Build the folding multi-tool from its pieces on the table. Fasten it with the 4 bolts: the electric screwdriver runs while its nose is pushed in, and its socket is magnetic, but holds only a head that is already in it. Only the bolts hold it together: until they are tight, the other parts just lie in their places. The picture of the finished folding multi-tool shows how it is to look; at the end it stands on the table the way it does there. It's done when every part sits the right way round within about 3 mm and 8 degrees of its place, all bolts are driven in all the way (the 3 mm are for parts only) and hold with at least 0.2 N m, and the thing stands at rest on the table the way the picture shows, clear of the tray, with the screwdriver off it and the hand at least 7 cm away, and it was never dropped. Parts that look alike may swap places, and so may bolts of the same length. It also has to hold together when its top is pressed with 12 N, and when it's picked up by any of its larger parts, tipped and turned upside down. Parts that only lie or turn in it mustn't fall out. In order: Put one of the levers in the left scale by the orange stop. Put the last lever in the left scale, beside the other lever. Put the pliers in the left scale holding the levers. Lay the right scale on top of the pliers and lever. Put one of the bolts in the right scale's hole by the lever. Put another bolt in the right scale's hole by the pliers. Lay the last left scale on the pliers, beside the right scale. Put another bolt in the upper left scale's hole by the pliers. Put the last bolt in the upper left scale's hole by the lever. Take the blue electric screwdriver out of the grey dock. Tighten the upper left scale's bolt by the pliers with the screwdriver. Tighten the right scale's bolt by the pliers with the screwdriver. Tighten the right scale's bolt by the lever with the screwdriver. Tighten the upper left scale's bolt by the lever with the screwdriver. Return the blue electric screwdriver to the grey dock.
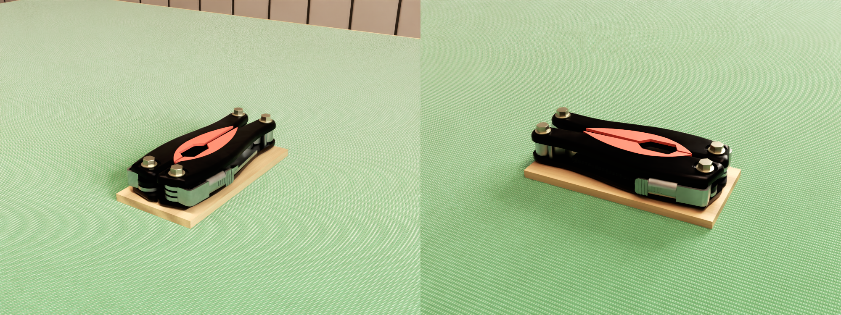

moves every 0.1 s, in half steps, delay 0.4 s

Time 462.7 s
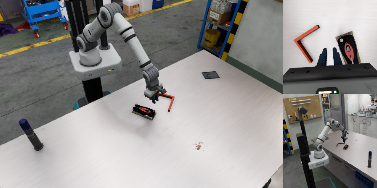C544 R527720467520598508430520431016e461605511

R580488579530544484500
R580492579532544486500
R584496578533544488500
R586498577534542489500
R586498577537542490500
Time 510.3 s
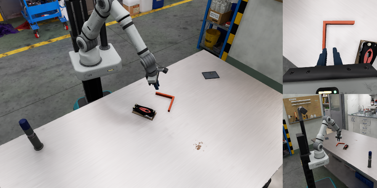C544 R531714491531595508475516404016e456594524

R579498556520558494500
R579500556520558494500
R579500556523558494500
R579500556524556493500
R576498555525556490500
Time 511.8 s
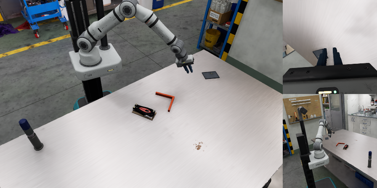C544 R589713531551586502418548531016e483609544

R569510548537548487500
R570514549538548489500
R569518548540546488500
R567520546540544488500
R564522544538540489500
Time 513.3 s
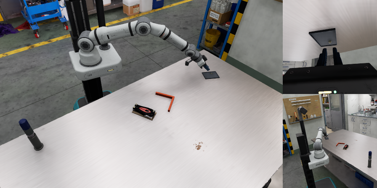C544 R629727559572570504493501600016e504644558

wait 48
R503500501
R510500500501502497500
R521500503501502494500
R534500501500502490500
R540502502499504488500
R536508503499504488500
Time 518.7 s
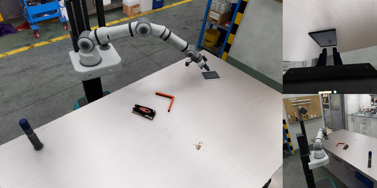C544 R630728559572569504493500600016e504646558

R528514505500502490500
R514520503
R506524501
R501522502
R501522502
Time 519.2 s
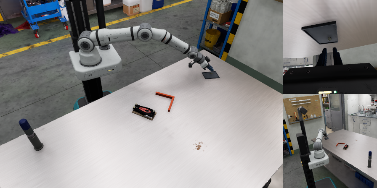C544 R637729559577564503496501600016e506655559

R499524503
R498522501
R500514500
R499510498
hold
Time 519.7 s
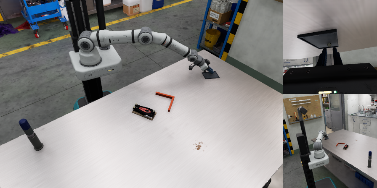C544 R639735560578562503496500600016e508662559

hold
hold
hold
hold
hold
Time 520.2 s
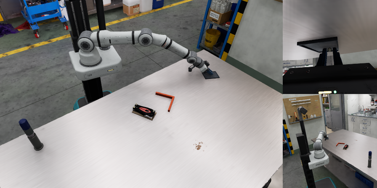C544 R639738560579562503496500600016e508664559

hold
hold
hold
hold
hold
hold
R500500500500500500483
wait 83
R500494500
R500488500
R496476498498500501500
R490468492498498504500
R478458481496498508500
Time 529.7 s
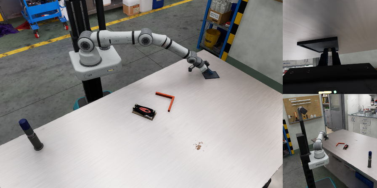C544 R639738560579562503496500600010e508664559

R463454467492496513500
R446454452486494519500
R432460439484492523500
R425468432482490524500
R421476426481490525500
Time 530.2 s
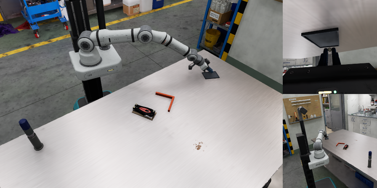C544 R637732558577564502495502600010e507657559

R418480425480490528500
R414482426480490528500
R414484426482490527500
R413486421484490526500
R415488420485490527500
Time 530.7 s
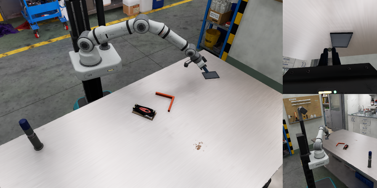C544 R621723543565576498487514598010e500636552

R415490420485490527500
R416490422485490527500
R416488422485490527500
R419488420487490528500
R422490420487490528500
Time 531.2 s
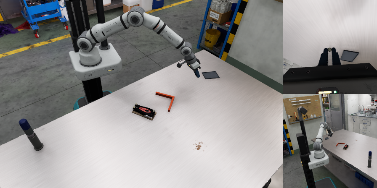C544 R600719524547588490474525593010e492622545

R422494420487492528500
R417498421487492528500
R416502422490492528500
R413504421492492527500
R414504418493494529500
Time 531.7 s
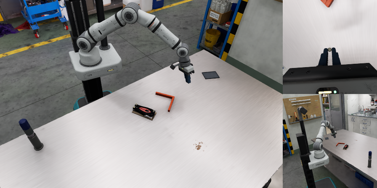C544 R579716504527595483460528587010e485615538

R414504418493494529500
R414504418493494529500
R412504420493494529500
R413504421496496529500
R417508423497496531500
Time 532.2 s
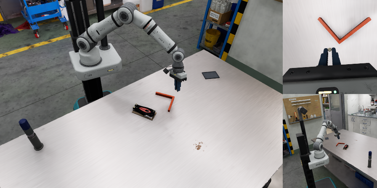C544 R558716484506597476448524582010e481612530

R420514424499496530500
R422518427497498528500
R431524438500498524500
R446528452499498520500
R464534471500498514500
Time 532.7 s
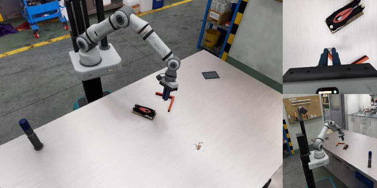C544 R539717466486595472440514579010e477614521

R479534483500500507500
R490528492499500503500
R497518495
R499510498
hold
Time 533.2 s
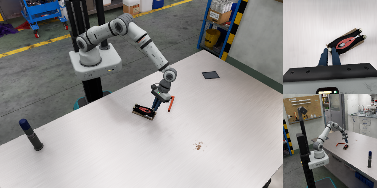C544 R521724450466589470436501577010e477620512

hold
hold
hold
hold
hold
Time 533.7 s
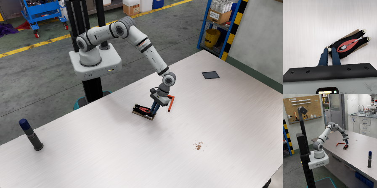C544 R520728449465589470436500577010e478623510

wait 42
R499500503
R501502504503500501500
R500504507
R499506506504500499500
R499506506
R499504503
R501506502
R500504500
R500506500
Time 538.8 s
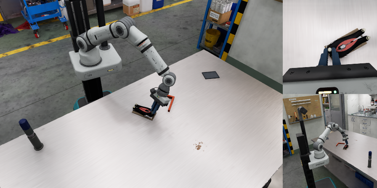C544 R520729450465589472436499577010e479623510

R500506500
R500500500
hold
hold
hold
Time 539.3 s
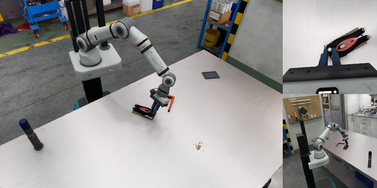C544 R520730450465589472436499577010e479624510

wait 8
R498502501
R498504501
hold
R500506500
R500508500
R500500500
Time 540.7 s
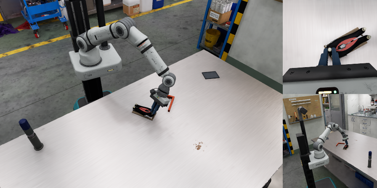C544 R520730450465589472436499577010e479624510

hold
hold
hold
hold
hold
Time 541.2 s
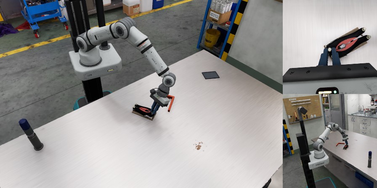C544 R520730450465589472436499577010e479624510

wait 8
R499502498498500497500
hold
R500502500502500496500
R500502500504500499500
R499502503506500501500
R499500503502502503500
R498500501501502504500
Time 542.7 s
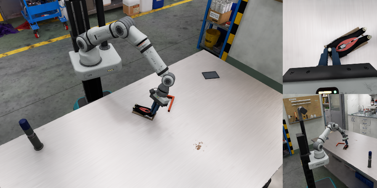C544 R520730450466590472436500577010e478623510

R497500499
R497500499498500504500
R499500498495500503500
R502502499496498501500
R502500499498498497500
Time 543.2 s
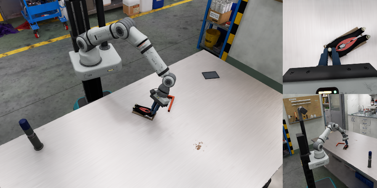C544 R520730450464590474437497578010e479624510

R500500500498498494500
R501502502
R501502502503500501500
hold
R500504500
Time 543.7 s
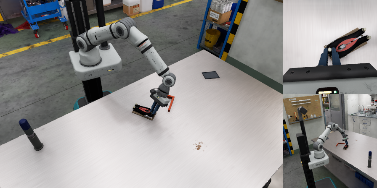C544 R520730450465589471436499577010e479624510

hold
R501506502
hold
R499502503
hold
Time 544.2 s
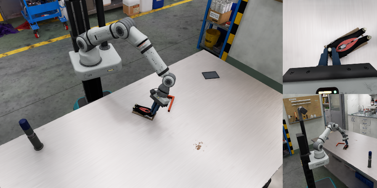C544 R520731450465589472436499577010e479624510

hold
hold
hold
hold
hold
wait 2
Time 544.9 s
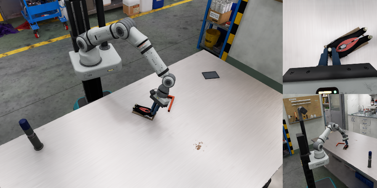C544 R520732450465589472436499577010e479624510

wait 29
R501500502502502499515
R501500502502502499506
hold
hold
hold
hold
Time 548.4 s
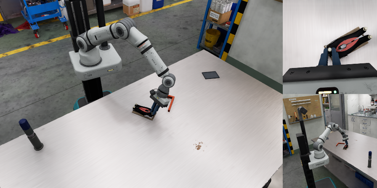C544 R520732450465590473437499577010e479624510

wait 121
R498498501
R498492501
R498486501
R496476498501498502500
R491468497502496503539
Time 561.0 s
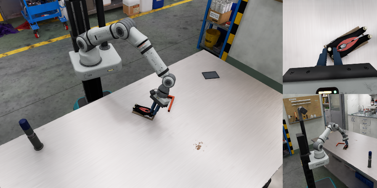C544 R520732450465590473437499577016e479624510

R474460491508494504500
R455456487512490507500
R433456480518486509500
R418460478524482510500
R406464472527478508500
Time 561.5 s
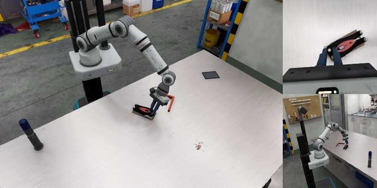C544 R519726450465590473435497576016e478622510

R404464466527478508500
R402466465529478507500
R400468466529478504500
R396470464527478501500
R395468460526478499500
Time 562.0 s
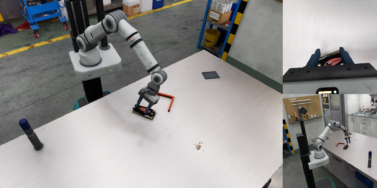C544 R503717445461591483427481566055e467613507

R397468458525478498500
R395468460525480495500
R396468464523480492500
R398466463520478491500
R400464463519478489500
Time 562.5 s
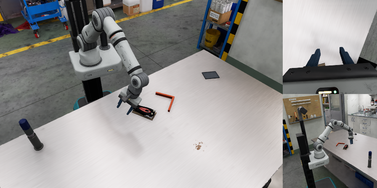C544 R475709434461592499416465541055e452607501

R402464465518478488500
R404468466515478487500
R405472467514478485500
R405472467512478485500
R401470468510476483500
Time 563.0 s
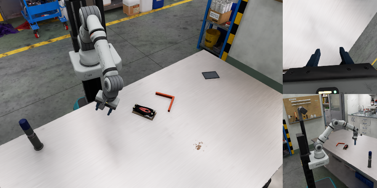C544 R449700425468594510408466518055e437603496

R398468467508474483500
R394466465506474484500
R397466466503474483500
R403466467502472484500
R405462467499472484500
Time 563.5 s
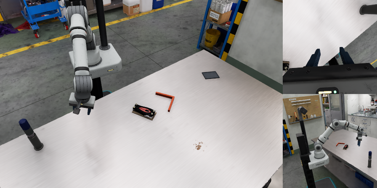C544 R425693416478596516402479496055e423602492

R403460467497470485500
R399462465495470486500
R399466465494468487500
R400470463491468487500
R404472466488466489500
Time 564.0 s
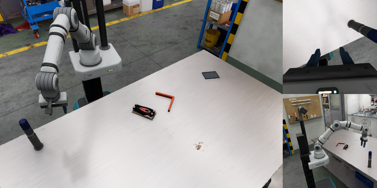C544 R400684408489598514404493472055e408603490

R415480471488470493500
R428490476489474495500
R447502483493482497500
R461510488494488499500
R480514492497494499500
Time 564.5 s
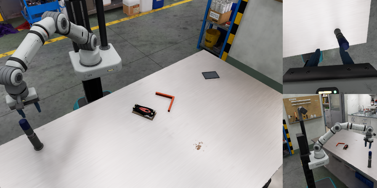C544 R375676399498600505416501446055e395607487

R492514496
hold
hold
hold
hold
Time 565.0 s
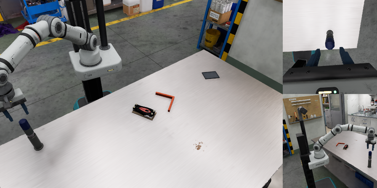C544 R365677395499600501423500437055e388611485

hold
hold
hold
hold
hold
hold
hold
hold
hold
hold
hold
hold
hold
hold
hold
hold
hold
hold
R500500500
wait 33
R500502500500500500492
R500508500497500499500
R500518500
R500530500
R502544499
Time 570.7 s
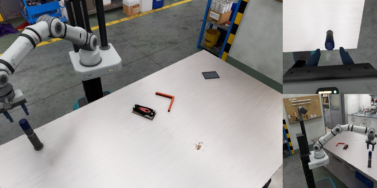C544 R365678395499600501423500437055e388612484

R502554499
R501556502
R499556503
R499556503
R498556501
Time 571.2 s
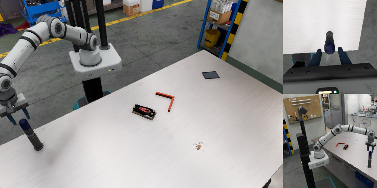C544 R365685395500600500423499437047e388612484

R499554503
R500538500
R500522500
hold
R500504500
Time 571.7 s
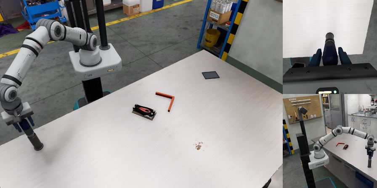C544 R365698395500600500423500437047e387615482

hold
hold
hold
hold
hold
hold
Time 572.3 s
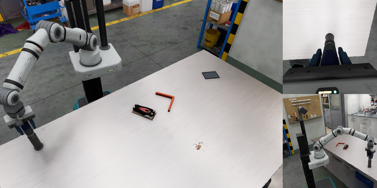C544 R365704395500600499423499437047e387617481

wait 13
R500500500499500498460
R500500500499500498460
R500500500500500500460
R500498500500500500464
hold
hold
hold
hold
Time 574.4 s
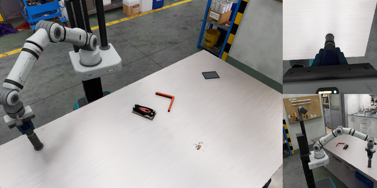C544 R365704395500600499423500436034e387617481

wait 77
R500492500
R500484500
R502470499
R503456501
R502438499
R500424500501498502500
R496414498
R498410497
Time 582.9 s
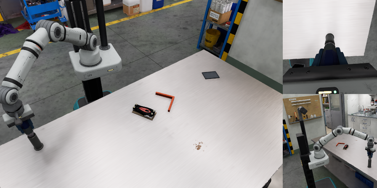C544 R365702395500600499423500437034e387616481

R499404498
R506404501
R520414508502502499500
R536430517503504498500
R552448527504504499500
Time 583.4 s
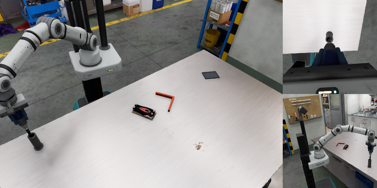C544 R365681394500600500423500436034e388613484

R566460537504504499500
R582476546504504499500
R592484551504506499500
R597492555
R600494555503504501500
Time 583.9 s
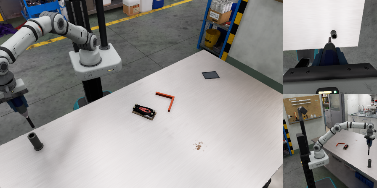C544 R371665397500600501422501438034e391608487

R597494555503504501500
R598492552
R601494553
R604498553500502500500
R601504557
